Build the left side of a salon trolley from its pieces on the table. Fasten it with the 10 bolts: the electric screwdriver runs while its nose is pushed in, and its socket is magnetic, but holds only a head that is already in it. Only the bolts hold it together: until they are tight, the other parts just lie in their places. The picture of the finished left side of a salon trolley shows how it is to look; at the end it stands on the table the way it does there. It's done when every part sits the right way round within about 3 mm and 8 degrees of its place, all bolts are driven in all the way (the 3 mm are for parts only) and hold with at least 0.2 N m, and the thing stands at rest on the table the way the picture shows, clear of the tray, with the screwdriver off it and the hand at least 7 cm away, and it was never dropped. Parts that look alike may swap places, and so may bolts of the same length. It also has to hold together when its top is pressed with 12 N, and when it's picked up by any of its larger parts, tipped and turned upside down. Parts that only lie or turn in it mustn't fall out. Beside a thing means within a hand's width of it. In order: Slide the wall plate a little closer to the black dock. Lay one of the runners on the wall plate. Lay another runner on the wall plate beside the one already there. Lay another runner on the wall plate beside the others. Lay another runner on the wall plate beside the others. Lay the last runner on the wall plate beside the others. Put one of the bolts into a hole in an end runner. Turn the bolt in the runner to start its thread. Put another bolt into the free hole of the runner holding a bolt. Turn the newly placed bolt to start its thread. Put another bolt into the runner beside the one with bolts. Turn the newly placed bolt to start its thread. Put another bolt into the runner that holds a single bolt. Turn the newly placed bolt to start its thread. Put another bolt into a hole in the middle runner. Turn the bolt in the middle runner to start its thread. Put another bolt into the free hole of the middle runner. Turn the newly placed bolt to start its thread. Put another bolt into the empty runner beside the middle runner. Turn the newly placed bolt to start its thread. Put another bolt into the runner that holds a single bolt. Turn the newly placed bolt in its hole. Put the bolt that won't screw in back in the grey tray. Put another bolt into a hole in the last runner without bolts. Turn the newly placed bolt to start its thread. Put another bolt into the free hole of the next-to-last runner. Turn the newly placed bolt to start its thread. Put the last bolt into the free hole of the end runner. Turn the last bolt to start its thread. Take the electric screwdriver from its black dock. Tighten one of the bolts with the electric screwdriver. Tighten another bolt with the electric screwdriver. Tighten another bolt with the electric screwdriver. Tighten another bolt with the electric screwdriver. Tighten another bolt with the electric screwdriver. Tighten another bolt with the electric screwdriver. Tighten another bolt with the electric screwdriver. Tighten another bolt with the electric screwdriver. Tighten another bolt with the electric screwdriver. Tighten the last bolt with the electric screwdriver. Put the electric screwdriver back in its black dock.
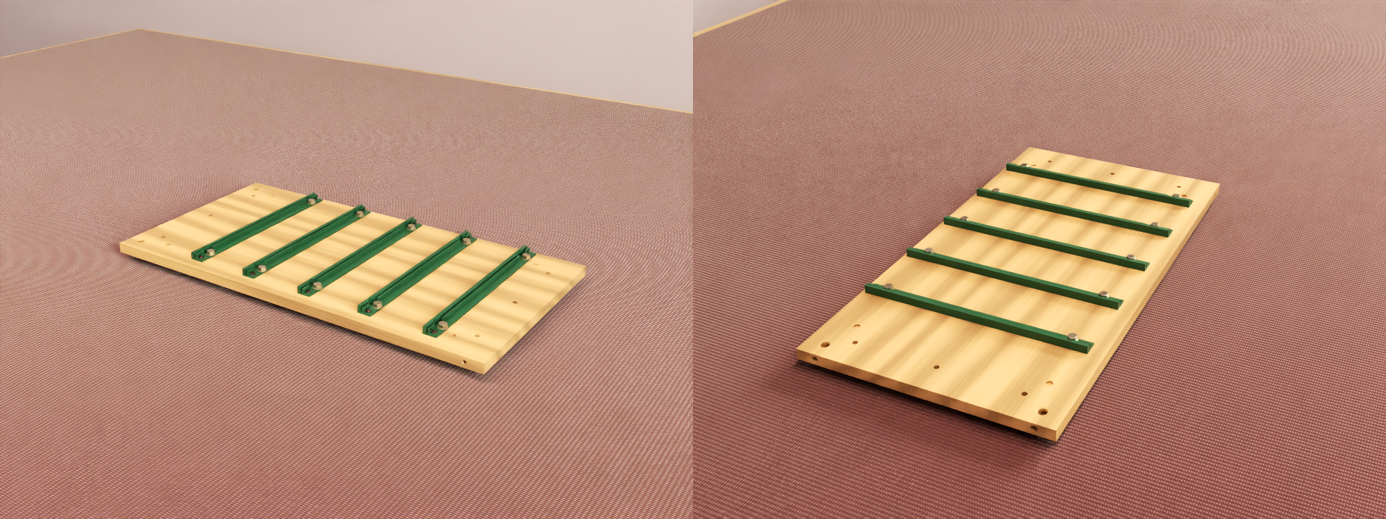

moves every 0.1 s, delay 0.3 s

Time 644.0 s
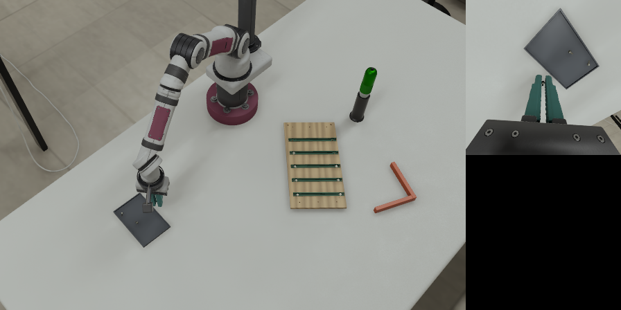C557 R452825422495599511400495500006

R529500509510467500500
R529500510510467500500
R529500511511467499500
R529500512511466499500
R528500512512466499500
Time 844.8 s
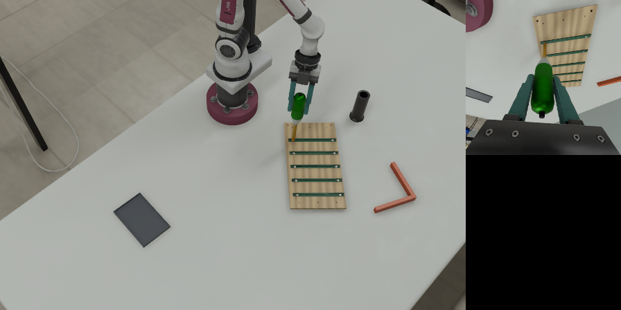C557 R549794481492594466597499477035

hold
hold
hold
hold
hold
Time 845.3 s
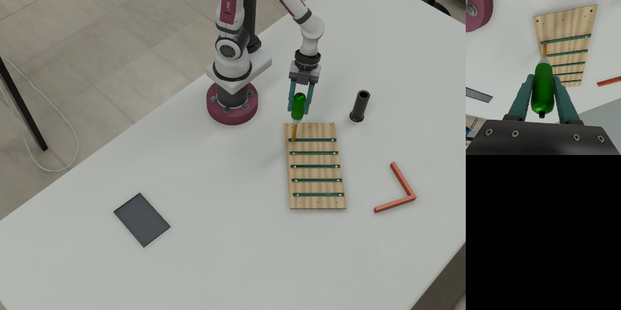C557 R549794481492594466597499477035

hold
hold
R499502501
R498503502
R498503502
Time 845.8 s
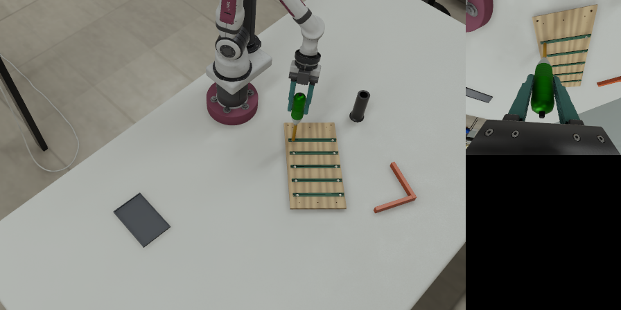C557 R549794481492594466597499477035

hold
R499502500
R500501500
R501501501
R500501501
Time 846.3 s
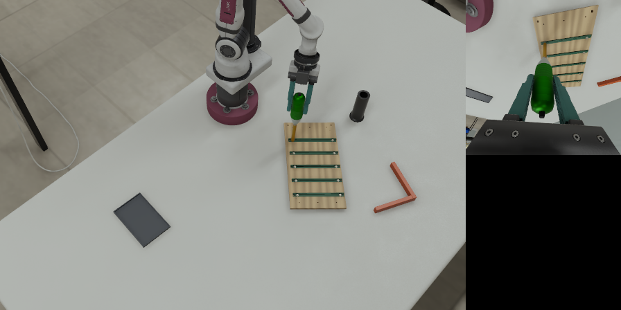C557 R548794482493593465597499477035

hold
hold
hold
hold
hold
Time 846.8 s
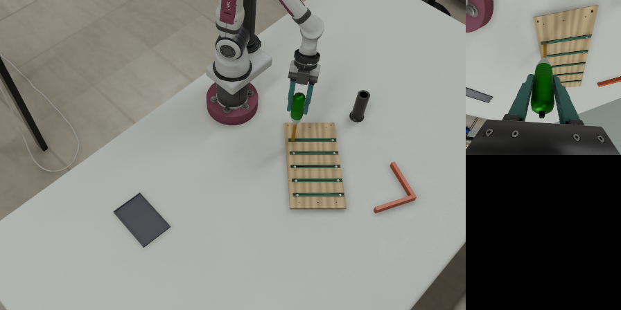C557 R549794482493593465597499477035

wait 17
R500502500
R500502499
R499502499
hold
hold
R500502500
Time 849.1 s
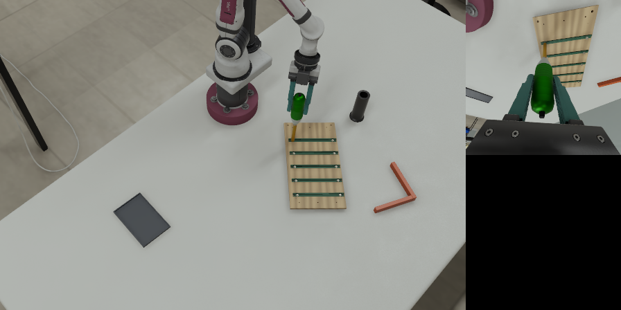C557 R549794481492594466597499477035

hold
hold
hold
hold
R500502500
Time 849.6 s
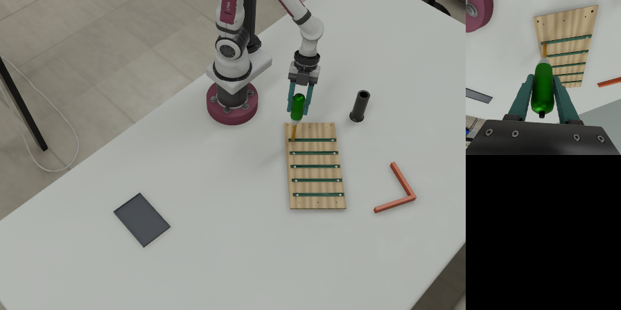C557 R549795481493594466597499477035

hold
hold
R499502500
hold
hold
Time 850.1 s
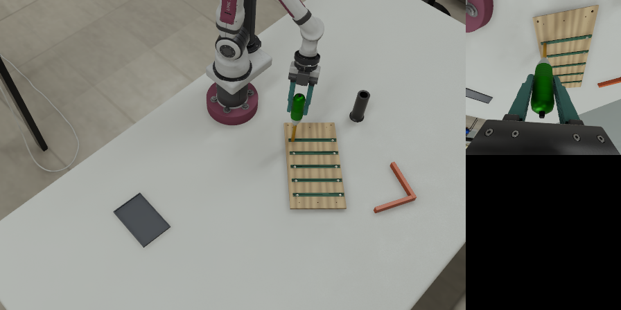C557 R549795481492594466597499477035

R500502500
hold
hold
hold
hold
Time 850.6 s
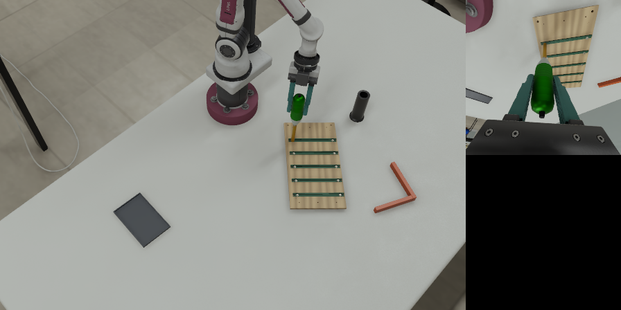C557 R549795481493594466597499477035

R500502500
hold
hold
R499502500
hold
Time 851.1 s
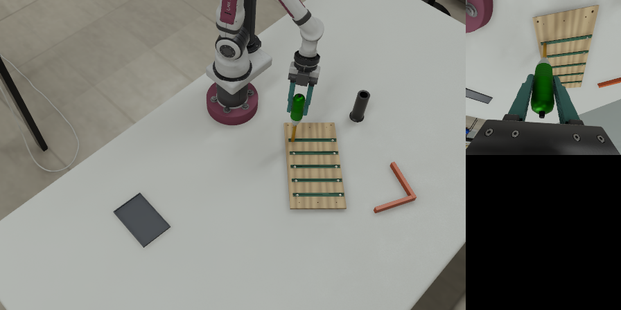C557 R549795481492594466597499477035

hold
R500502500
hold
hold
hold
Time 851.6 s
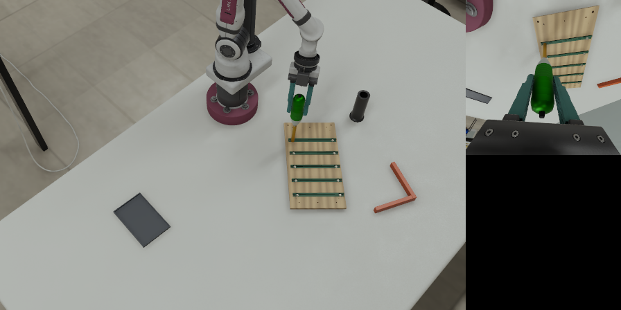C557 R548795481493594466597499477035

hold
hold
hold
hold
hold
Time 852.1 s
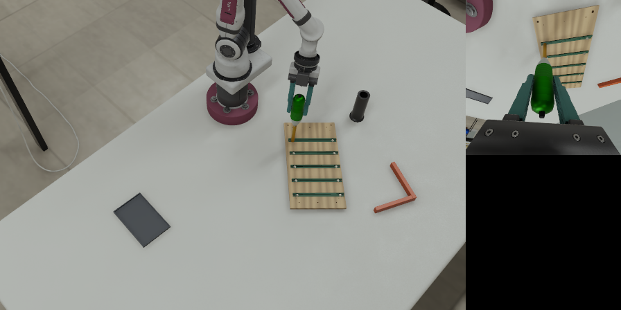C557 R549795481493594466597499477035

hold
hold
hold
hold
hold
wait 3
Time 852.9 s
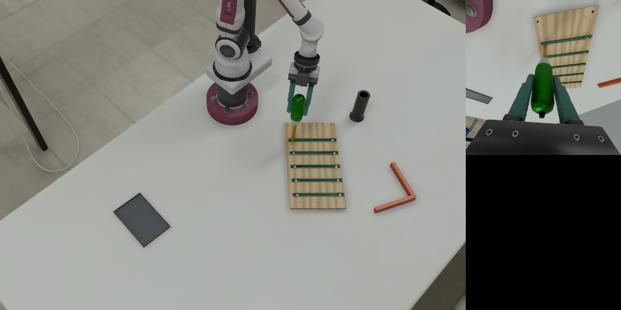C557 R549795481493594466597499477035

hold
hold
hold
R499500500
R499499500
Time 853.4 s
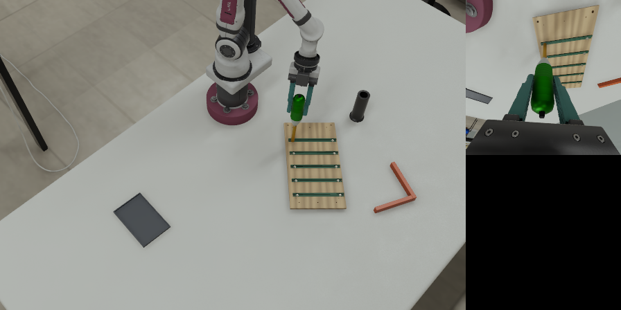C557 R549795481493594466597499477035

R500499500
R501499499500500501500
R503499499500500502500
R506499498501500504500
R510500498501500507500
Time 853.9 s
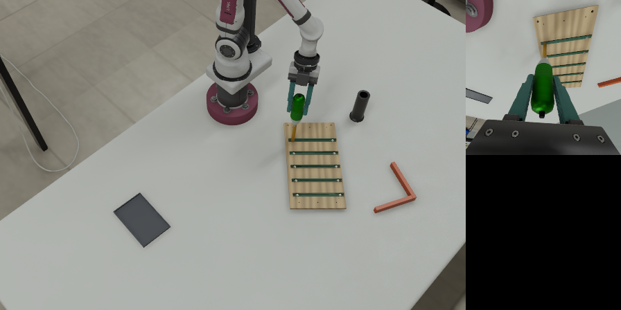C557 R549795481492594466597500477035

R513500497502500508500
R515501496502500509500
R515501496502500509500
R515502496501499509500
R515503496501499509500
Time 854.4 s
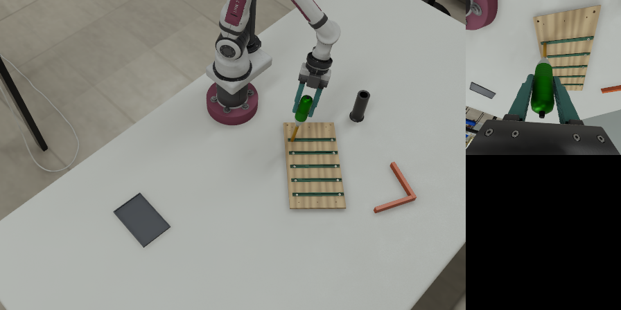C557 R553795480480593470596513477035

R515503496501499509500
R514504496501499508500
R513504496502500508500
R510505497502500507500
R506503498501500504500
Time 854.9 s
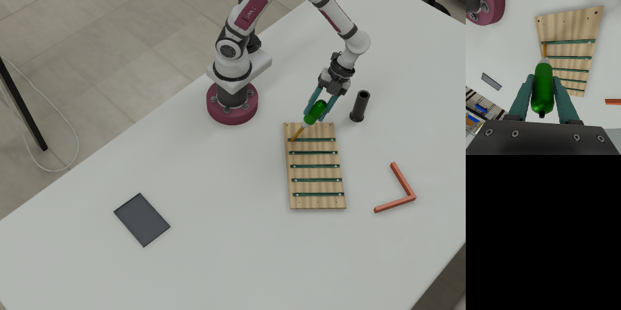C557 R561796478461588474591534478035

R503501499500499502500
R502499499
R502497500
R502495500
R501494500
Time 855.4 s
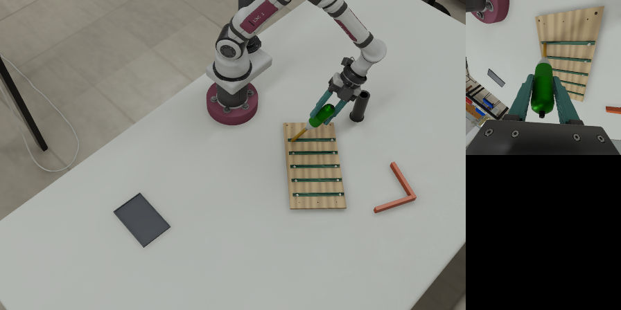C557 R564798477453585476588543479035

R501494499
R499493498499500499500
R496490497499500497500
R491489494498500493500
R485490490497500488500
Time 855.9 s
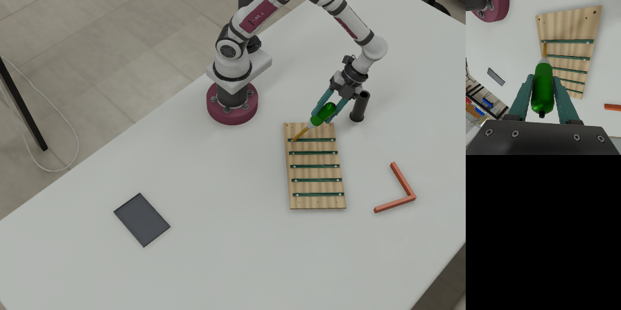C557 R564795477454585475589541479035

R479491487496501484500
R475492485496501482500
R475494485496500483500
R478498488496500486500
R483499492497500490500
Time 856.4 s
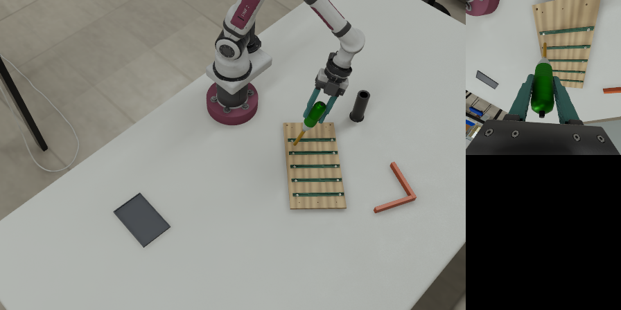C557 R556791471476592470596517477035

R490500496498500494500
R495500498
hold
R500499499500501500500
hold
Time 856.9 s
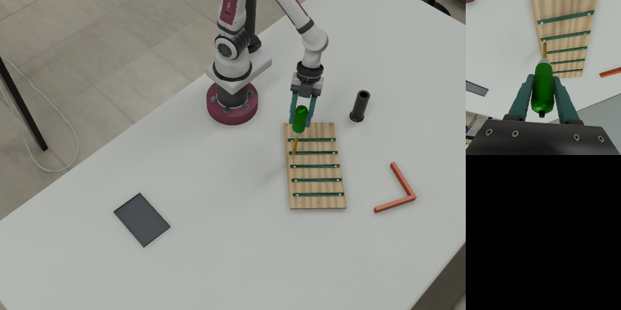C557 R548791468492594466597500477035

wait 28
R500499501
R500500503
R500502505
R500503505
R500503504
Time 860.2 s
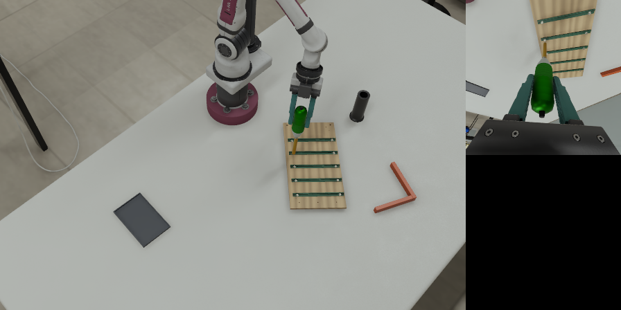C557 R548791468492594466597500476035

R501503502
R501502501
R500502501
R500502500
R500502500
